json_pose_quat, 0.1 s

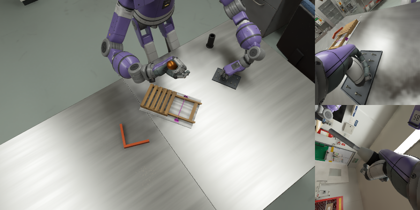R 533 -235 367, 97 25 8, -25 83 50, 0, tips 35 62 104, 20 36 70, 6 35 69, -9 32 64. L 482 131 -3, -4 -1 -100, 31 95 -2, 0, tips 18 -41 105, 19 -54 106, 6 -45 63, -10 -43 56. Base. Camera 899 -590 1100, -39 22 -89, 55 84 -3
{"right": {"position": [0.533, -0.235, 0.367], "rotation": [0.682, 0.092, 0.670, 0.277], "gripper": 0.000, "thumb": [0.035, 0.062, 0.104], "index": [0.020, 0.036, 0.070], "middle": [0.006, 0.035, 0.069], "ring": [-0.009, 0.032, 0.064]}, "left": {"position": [0.482, 0.131, -0.003], "rotation": [0.017, -0.156, -0.988, 0.009], "gripper": 0.000, "thumb": [0.018, -0.041, 0.105], "index": [0.019, -0.054, 0.106], "middle": [0.006, -0.045, 0.063], "ring": [-0.010, -0.043, 0.056]}, "base": [0.000, 0.000, 0.000]}

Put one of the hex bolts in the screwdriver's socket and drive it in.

{"right": {"rotation": [0.680, 0.093, 0.672, 0.277], "thumb": [0.034, 0.064, 0.102], "index": [0.021, 0.047, 0.059], "middle": [0.005, 0.046, 0.058], "ring": [-0.010, 0.043, 0.051]}, "left": {"position": [0.481, 0.133, 0.003], "rotation": [0.017, -0.156, -0.988, 0.006], "thumb": [0.018, -0.043, 0.104], "index": [0.019, -0.052, 0.106], "middle": [0.006, -0.044, 0.066], "ring": [-0.010, -0.042, 0.059]}}
